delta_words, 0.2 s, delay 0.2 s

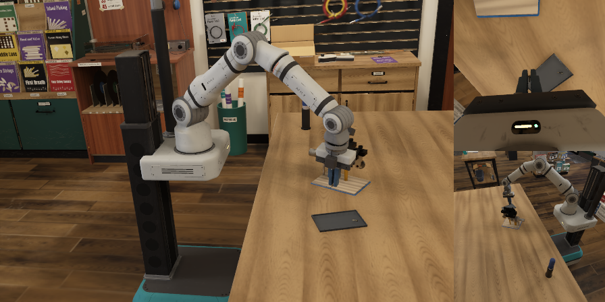R 293 652 1290, 0 99 17, 81 10 -58, 6. Base. Camera 758, -3 38 93, 100 7 0

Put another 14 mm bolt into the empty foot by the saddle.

R right 7 up 43 away 39 tipaway 4 ccw 34 tipright 3 close 6 B500500500
